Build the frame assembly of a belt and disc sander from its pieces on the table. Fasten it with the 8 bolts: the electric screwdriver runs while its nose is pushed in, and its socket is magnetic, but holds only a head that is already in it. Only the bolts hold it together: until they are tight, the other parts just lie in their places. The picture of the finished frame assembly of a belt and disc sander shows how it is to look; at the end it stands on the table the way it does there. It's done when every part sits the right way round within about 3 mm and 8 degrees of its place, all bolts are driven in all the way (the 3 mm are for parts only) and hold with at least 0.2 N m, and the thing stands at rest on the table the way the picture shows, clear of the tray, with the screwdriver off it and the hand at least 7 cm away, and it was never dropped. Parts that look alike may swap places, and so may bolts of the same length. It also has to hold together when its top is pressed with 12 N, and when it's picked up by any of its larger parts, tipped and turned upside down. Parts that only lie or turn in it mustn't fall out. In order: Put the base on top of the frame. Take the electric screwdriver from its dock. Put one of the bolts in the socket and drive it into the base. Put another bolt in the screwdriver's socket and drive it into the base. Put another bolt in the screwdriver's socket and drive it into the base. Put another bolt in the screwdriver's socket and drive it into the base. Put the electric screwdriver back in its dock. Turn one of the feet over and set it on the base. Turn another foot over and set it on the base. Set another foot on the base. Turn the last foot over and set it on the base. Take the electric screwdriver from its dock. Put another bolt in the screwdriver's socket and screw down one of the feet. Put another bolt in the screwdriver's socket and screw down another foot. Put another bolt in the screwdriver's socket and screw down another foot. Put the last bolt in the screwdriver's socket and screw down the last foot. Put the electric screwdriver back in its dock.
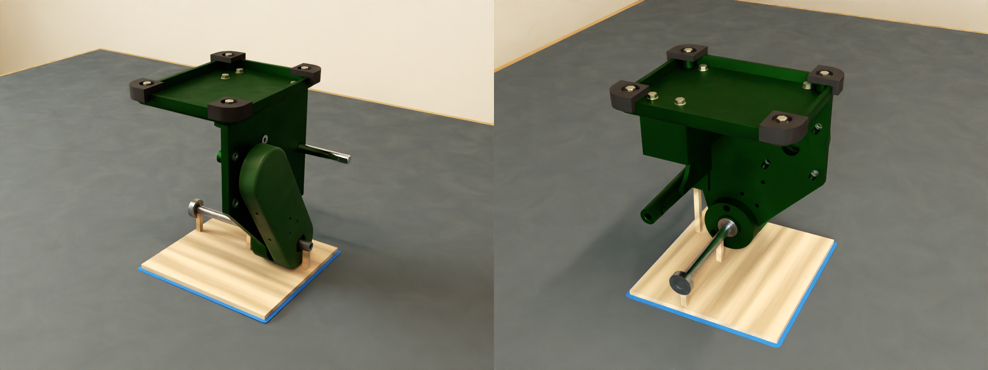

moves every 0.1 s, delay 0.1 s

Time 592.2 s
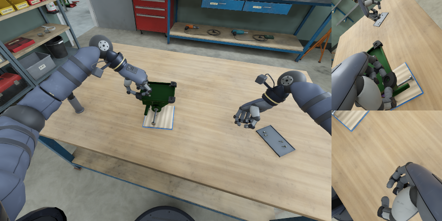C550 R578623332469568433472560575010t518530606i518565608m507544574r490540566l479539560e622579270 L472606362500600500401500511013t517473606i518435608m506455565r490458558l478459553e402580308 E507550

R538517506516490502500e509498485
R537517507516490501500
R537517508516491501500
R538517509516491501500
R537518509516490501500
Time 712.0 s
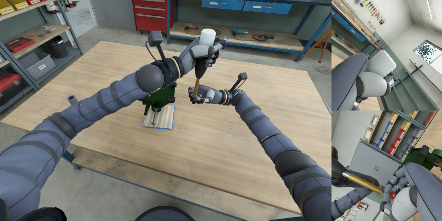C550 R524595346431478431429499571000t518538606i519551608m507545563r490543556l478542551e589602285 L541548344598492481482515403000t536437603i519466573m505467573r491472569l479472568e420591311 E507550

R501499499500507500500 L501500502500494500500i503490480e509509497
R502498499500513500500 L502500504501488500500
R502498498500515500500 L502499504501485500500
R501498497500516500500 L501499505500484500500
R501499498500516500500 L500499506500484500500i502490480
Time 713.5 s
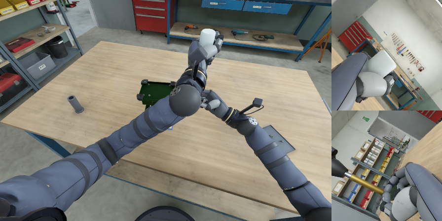C550 R524594347403478493493499600000t517538606i519551608m507545563r490543556l478542551e601615253 L539547354586492550550515415000t537436603i520466573m505467573r491472569l479472568e452610300 E507550

hold
hold
hold
Ll498487479
Li501490480
hold
hold
Lt497490494i502490480r498486481
Ri504485487
hold
hold
Rt502514493
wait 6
Ll499487479
hold
Rt502510495i503489492 Lm501489481
Rt501503499i501496498 Lr499486481
Rt500499500i500501500
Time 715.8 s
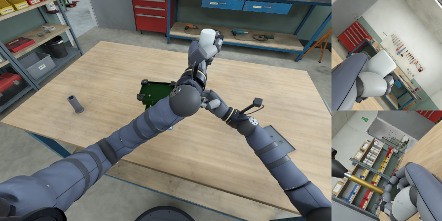C550 R524594347403478493493500600000t518538607i519551608m507545563r490543556l478542551e602615253 L539547354586491550550515415000t536436603i519466573m506467573r491472569l479472568e452610300 E507550

Rt500498500i500502500 Lm500489481
Rt499496500i499504500
Rt500495500i499506500m500500501r500500501
Rt500494501i499509500m500499505r500499502l501498503
Rt500498500m500499504r500498506l501498505
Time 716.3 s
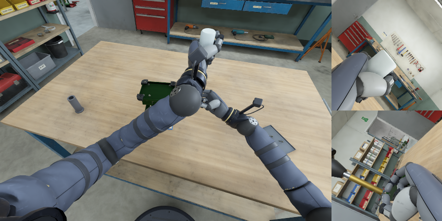C550 R524594347403478493493500600001t517534607i519556608m507545563r490543556l478541551e602615253 L539547354586492550550515415000t536436603i519466573m506467573r492472569l479472568e452610300 E507550

R500500499m500498508r500499504l500499504
Ri500502499m500500506r500497504l500499502
Rm500500506r500498503l500500502 Lt498490494
Rr500498503
R500500500r500500502l500500502 Ll498487479
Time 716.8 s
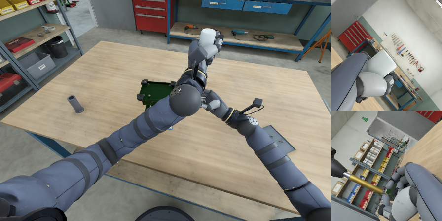C550 R524594347403478493493500600005t517533607i518562608m507543573r490539563l479539556e602615253 L539547354586492550550515415000t536436603i519466573m506467573r492472569l479472568e452610300 E507550

R503504500r500500502l500500502
R506508500t500499500r500501501
R509512501501499499500r500501501l500500502 L497499501r498486482
R509514504502498497500r500501501 L490498502
R501506508503495493500 L474497506e474496506
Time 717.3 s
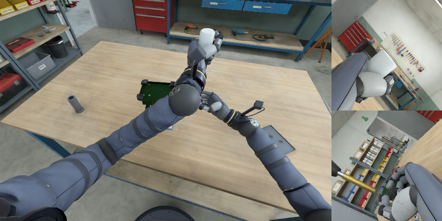C550 R528600348402480491492499600006t517532607i518562608m507543574r490540565l478539559e600616253 L537547355586492550550515415000t536437603i519466573m506467573r491472569l479472568e450610300 E507550

R491496512505492489500 L459496511m500489481e458492509
R484492514506491487500 L452495513
R482490515506490486500 L452496512e454493500
R482490514506490486500 L454498511t497489493
R482490513507491485500 L454500511e453493492
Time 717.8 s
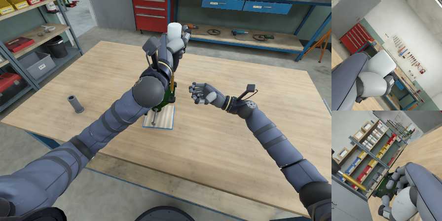C550 R521597354403502475475493597006t517532607i518562608m507543574r490540566l478539559e601609266 L516546361586492550550515415000t536436603i519466573m506467573r491472569l479472568e432608302 E507550

R480492513507490485500 L454503511
R479492513506490486500 L453505512e453491484
R479493513506490486500 L455509511m499489482
R479494512507490485500 L461513509e462493478
R479496511507491485500 L477517506
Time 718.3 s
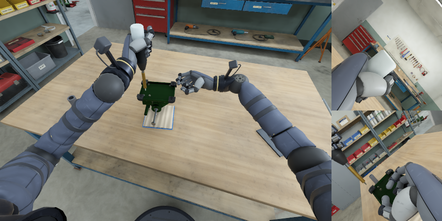C550 R510595361414531459455491589006t517532607i518562608m507543574r490540566l478539559e596596286 L490550367586492550550515415000t536436603i519466573m505467573r491472569l479472568e406605293 E507550

R479498512507491486500 L491518503i503490480l499487479
R479499512506490486500 L498513501r499486481
R479501512506490486500 L500508500t498490493
R479503511507490486500 L500503499m500489482
R480504510507491487500 Li502490480
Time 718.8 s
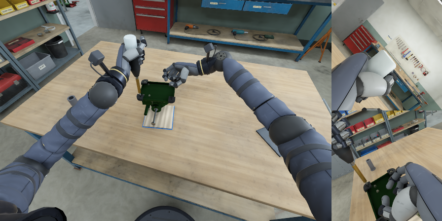C550 R498596368438560450435496576006t517532607i518562608m507543574r490540566l478539559e578580304 L486557369586492550550515415000t537436602i520466573m505467573r492472569l479472568e401607285 E507550

R485503508505493490500 Lr498486481
R491502505503496493500
R496501502502498496500
hold
hold
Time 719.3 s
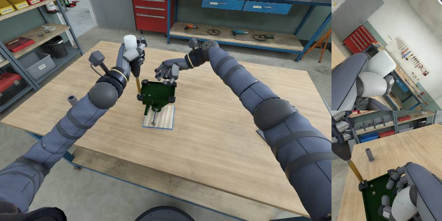C550 R494598371449569449429500570006t517532607i518562608m507543574r490540566l478539559e569573308 L486557369586492550550515415000t537436602i520466573m505467573r491472569l479472568e401607285 E507550

hold
Lt497490494
hold
hold
Lm500488482
hold
Ll498487479
hold
hold
Lt497490494
hold
hold
Lr499486481
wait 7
Lm501488482r498486481
hold
hold
Ll499487478
Lm500488482
hold
hold
L500501499
L500503498m500488482
L500504498t498490494
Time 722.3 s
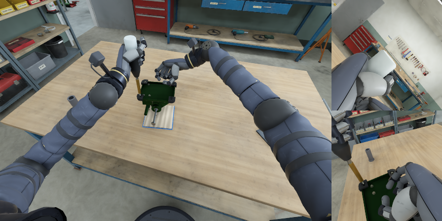C550 R494598371449569449429500570006t517532607i518562608m507543574r490540566l478539559e569573308 L486558368586492550550515415000t536436603i520466573m506467573r491472569l479472568e401607285 E507550

hold
L500500499
L500501499l498487479
L500502499m499488482
Ll499487479
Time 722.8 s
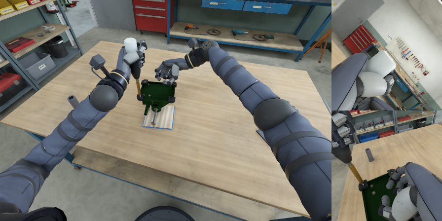C550 R494598371449569449429500570006t517532607i518562608m507543574r490540566l478539559e569573308 L486559368586492550550515415000t537436603i520466573m506467573r491472569l479472568e401608284 E507550

Ll499487479
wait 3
Lt497490493m500488482
hold
hold
Lt497490494r499486481l498487479
L499500500
L499498500
L499497500
L501496500
